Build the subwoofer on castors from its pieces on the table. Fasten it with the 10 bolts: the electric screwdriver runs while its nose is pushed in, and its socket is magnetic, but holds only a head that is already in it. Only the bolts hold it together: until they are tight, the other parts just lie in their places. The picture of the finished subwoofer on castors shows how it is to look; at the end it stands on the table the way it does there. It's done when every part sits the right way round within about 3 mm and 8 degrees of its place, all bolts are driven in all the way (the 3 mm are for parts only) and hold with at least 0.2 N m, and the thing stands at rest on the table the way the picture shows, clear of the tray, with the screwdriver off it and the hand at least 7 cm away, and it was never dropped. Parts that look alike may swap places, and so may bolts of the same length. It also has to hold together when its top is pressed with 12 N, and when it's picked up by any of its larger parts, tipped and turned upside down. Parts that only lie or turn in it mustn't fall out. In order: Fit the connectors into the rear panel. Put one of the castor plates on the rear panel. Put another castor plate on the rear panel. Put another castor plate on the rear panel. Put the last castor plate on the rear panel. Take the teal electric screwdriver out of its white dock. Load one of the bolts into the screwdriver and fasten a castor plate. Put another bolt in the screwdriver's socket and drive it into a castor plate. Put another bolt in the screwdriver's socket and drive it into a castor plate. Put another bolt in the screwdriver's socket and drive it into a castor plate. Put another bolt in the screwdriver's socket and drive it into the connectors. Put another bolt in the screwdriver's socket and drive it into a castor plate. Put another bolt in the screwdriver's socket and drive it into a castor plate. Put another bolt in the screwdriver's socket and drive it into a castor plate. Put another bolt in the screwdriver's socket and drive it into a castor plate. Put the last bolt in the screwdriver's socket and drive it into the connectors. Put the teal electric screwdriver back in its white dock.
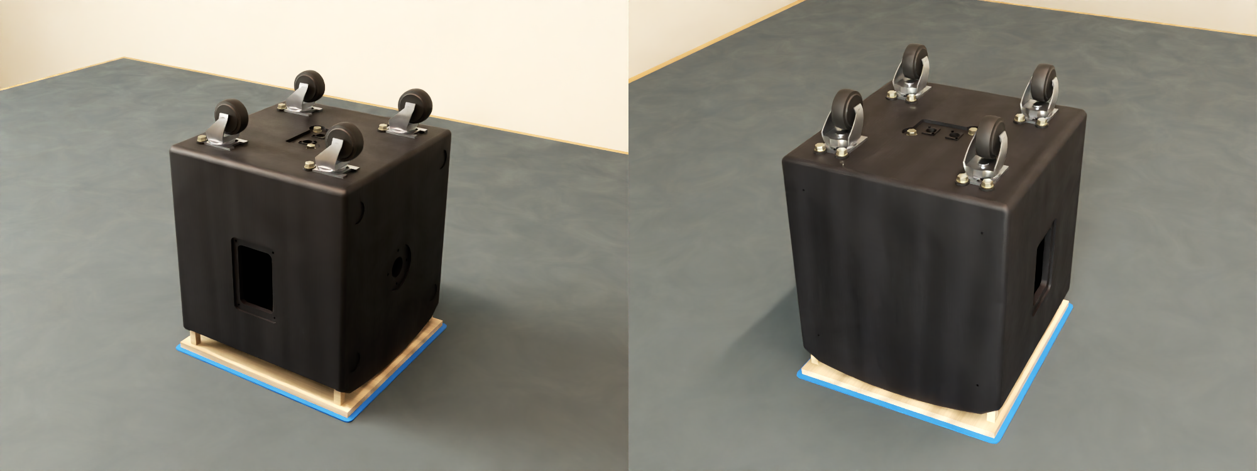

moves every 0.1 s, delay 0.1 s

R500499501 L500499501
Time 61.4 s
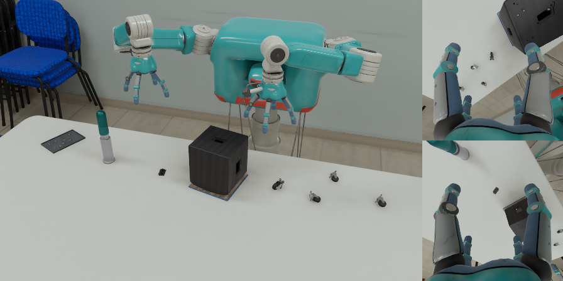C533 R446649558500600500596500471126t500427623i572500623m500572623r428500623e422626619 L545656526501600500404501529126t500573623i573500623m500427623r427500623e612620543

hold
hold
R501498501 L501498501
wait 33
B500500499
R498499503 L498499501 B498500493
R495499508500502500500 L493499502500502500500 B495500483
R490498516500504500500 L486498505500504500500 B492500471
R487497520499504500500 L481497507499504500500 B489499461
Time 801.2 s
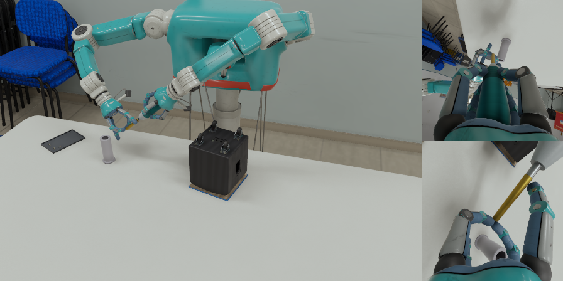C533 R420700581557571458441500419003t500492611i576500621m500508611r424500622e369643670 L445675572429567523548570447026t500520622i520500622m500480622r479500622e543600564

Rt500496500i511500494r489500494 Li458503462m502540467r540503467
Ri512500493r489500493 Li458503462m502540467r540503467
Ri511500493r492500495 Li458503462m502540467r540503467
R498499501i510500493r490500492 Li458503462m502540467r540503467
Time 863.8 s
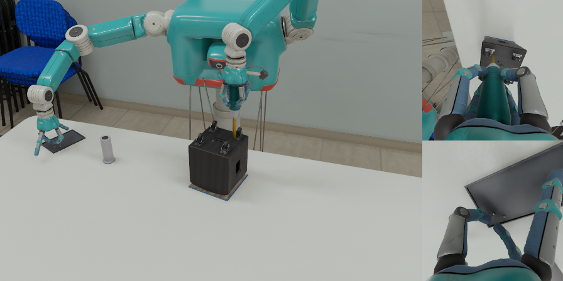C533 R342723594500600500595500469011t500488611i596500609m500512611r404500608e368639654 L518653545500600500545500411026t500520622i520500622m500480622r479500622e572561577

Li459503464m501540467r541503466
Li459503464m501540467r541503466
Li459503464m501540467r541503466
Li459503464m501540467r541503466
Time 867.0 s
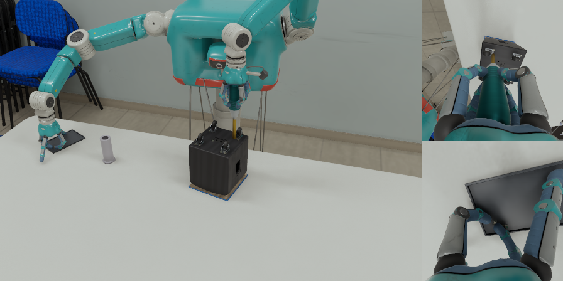C533 R342729593499600500599501485010t500488611i596500609m500512611r404500608e369644653 L518653545500600500545500411026t500520622i520500622m500480622r479500622e572561577

Li459503465m501540467r541503466
Li459503465m501540467r541503466
Li459503465m501540467r541503466
Rm500503501 Li459503465m501540467r541503466
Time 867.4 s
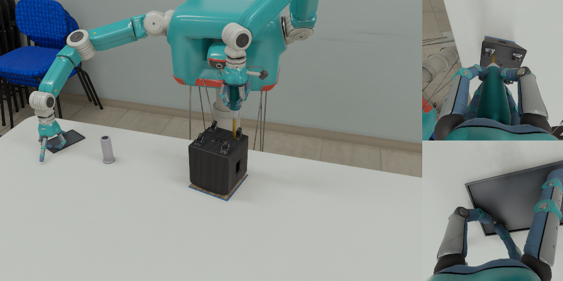C533 R342729593499600500599501485010t500488611i596500609m500512611r404500608e369644653 L518653545500600500545500411026t500520622i520500622m500480622r479500622e572561577

Li459503465m501540467r541503466
Li459503465m501540467r541503466
Li459503465m501540467r541503466
Rm500502502 Li459503465m501540467r541503466
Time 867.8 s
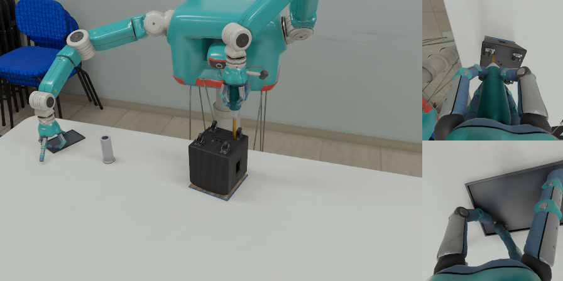C533 R342729593499600500599501485011t500488611i596500609m500513611r404500608e369644653 L518653545500600500545500411026t500520622i520500622m500480622r479500622e572561577

Li459503465m501540467r541503466
Li459503465m501540467r541503466
Rm500501501 Li459503465m501540467r541503466
Li459503465m501540467r541503466
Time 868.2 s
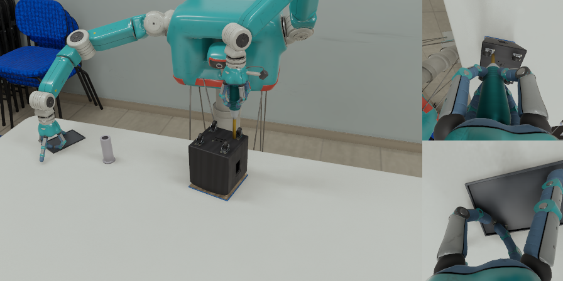C533 R342729593499600500599501485011t500488611i596500609m500513611r404500608e369644653 L519653545500600500545500411026t500520622i520500622m500480622r479500622e572561577

Rt500503500m500498501 Li459503465m501540467r541503466
R501500500t500505500m500495500 Li459503465m501540467r541503466
Rt500505500m500495500 Li459503465m501540467r541503466
Rt500505500m500495500 Li459503465m501540467r541503466
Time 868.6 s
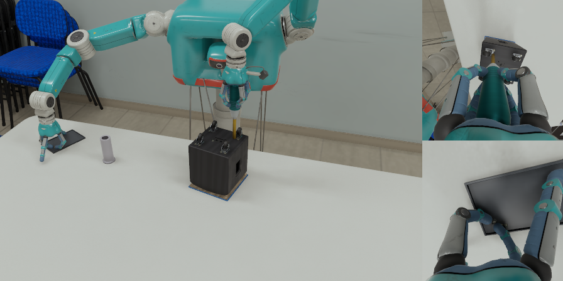C533 R342729593499600500599500485005t500491611i596500609m500510611r404500608e369644653 L519653545500600500545500411026t500520622i520500622m500480622r479500622e572561577

R500499501t500505500m500495500 Li459503465m501540467r541503466
Rt500501500m500499500 Li459503465m501540467r541503466
R500500500t500502498i499500500m500497497r501500501 Li459503465m501540467r541503466
Rt500503497i497500503m500495496r504500503 Li459503465m501540467r541503466
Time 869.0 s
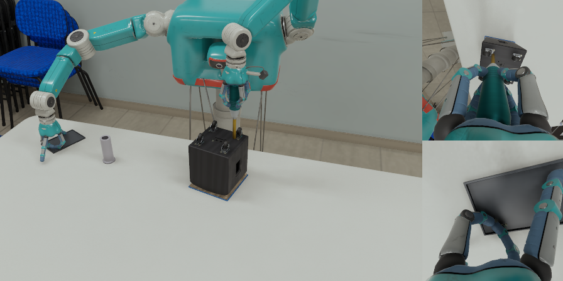C533 R342729593499600500599501485000t500495611i596500609m500506611r404500608e369644653 L519653545500600500545500411026t500520622i520500622m500480622r479500622e572561577

Ri495500504r505500504 Li459503465m501540467r541503466
Ri495500504m500494497r505500504 Li459503465m501540467r541503466
Rt500504498i495500504m500493496r505500504 Li459503465m501540467r541503466
Rt500504497i495500504m500493495r505500504 Li459503465m501540467r541503466
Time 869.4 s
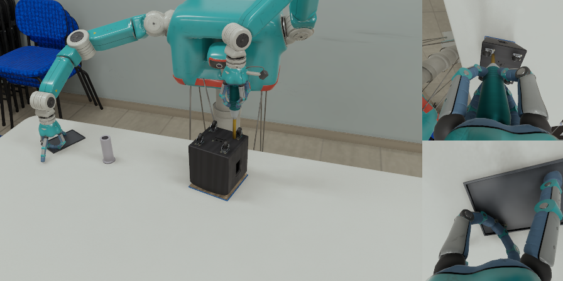C533 R342729593499600500599501485000t500495611i593500612m500506611r409500612e369644653 L519653545500600500545500411026t500520622i520500622m500480622r479500622e572561577

Ri495500504r506500504 Li459503465m501540467r541503466
Ri495500504r506500504 Li459503465m501540467r541503466
Li459503465m501540467r541503466
Ri495500504r506500504 Li459503465m501540467r541503466
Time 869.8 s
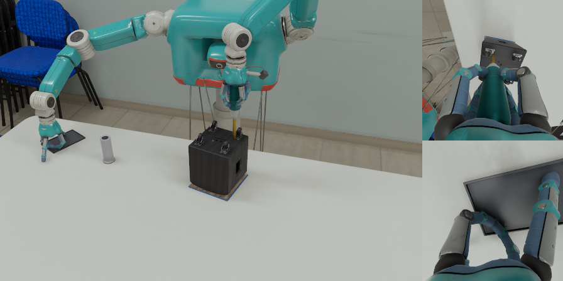C533 R342729593499600500599501485000t500495611i592500612m500506611r413500615e369644653 L519653545500600500545500411026t500520622i520500622m500480622r479500622e572561577

Ri494500505 Li459503465m501540467r541503466
Ri493500505 Li459503465m501540467r541503466
Li459503465m501540467r541503466
Rt500506495m500490492r506500503 Li459503465m501540467r541503466
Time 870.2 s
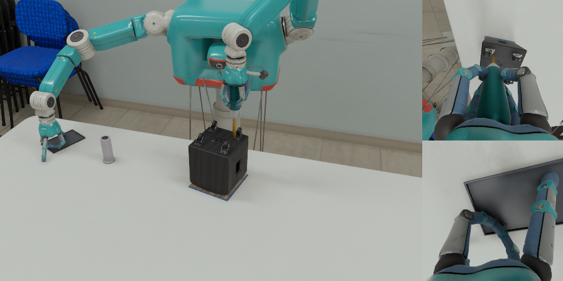C533 R342729593499600500599501485000t500495611i591500613m500506611r414500616e369644653 L519653545500600500545500411026t500520622i520500622m500480622r479500622e572561577

R500499500t500507494i495500504m500489491 Li459503465m501540467r541503466
R499497500 Li459503465m501540467r541503466
R499494501i495500504r506500503 Li459503465m501540467r541503466
R500493501i495500504r506500503 Li459503465m501540467r541503466
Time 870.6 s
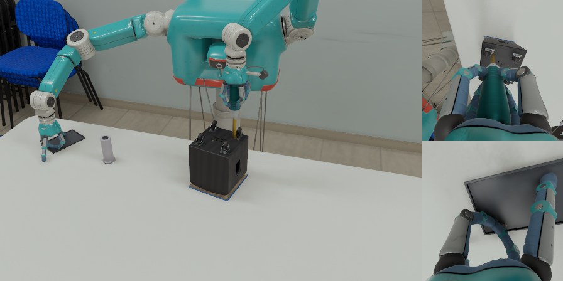C533 R342729593499600500599501485000t500495611i589500614m500506611r417500618e369643653 L518653545500600500545500411026t500520622i520500622m500480622r479500622e572561577

R500495500 Li459503465m501540467r541503466
Rr503500502 Li459503465m501540467r541503466
Rr503500502 Li459503465m501540467r541503466
Rr503500502 Li459503465m501540467r541503466
